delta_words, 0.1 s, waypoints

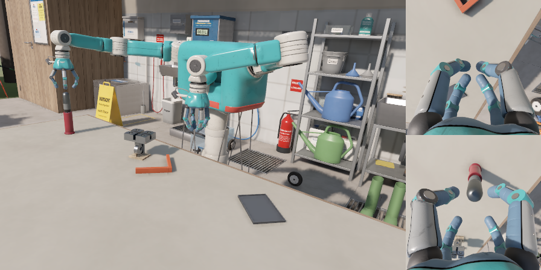R -636 234 1352, 1 100 -3, 90 0 44, 58, tips 0 -36 123, 36 0 123, 0 36 123, -36 0 123. L -8 289 966, -1 100 0, -38 0 92, 16, tips 0 15 123, 15 0 123, 0 -15 123, -15 0 123. Base. Camera 470, 2 31 95, 100 -6 0

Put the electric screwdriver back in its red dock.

R up 5 away 2 tipaway 0 open 1t500500500i500500500m500500500r499500500 L right 1 down 3 away 1 tipaway 0 close 1t500500500i500500500m500500500r500500500 B500500499
